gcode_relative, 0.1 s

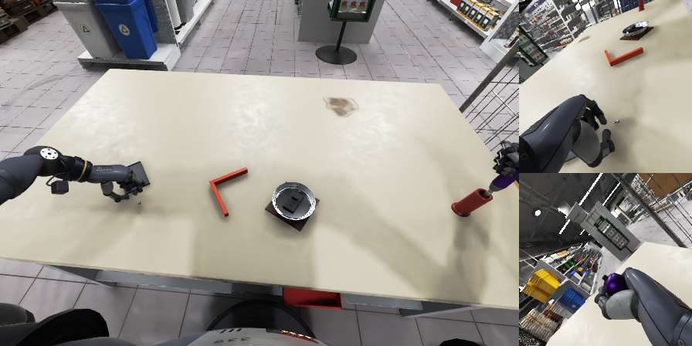R 515 -521 980, 49 87 -2, 87 -49 4, 0, tips 33 59 106, 20 36 73, 5 35 72, -9 32 65, -21 31 61. L 448 420 776, -18 -14 -97, -64 77 0, 2, tips 18 -34 107, 18 -60 108, 6 -43 74, -10 -40 66, -21 -39 60. Base. Camera 126 5 1358, 60 4 -80, 7 -100 0

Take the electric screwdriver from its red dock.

T1 G91 G1 X0.2 Y2.6 Z18.1 A0.2 B-0.2 C0.0 S0.0
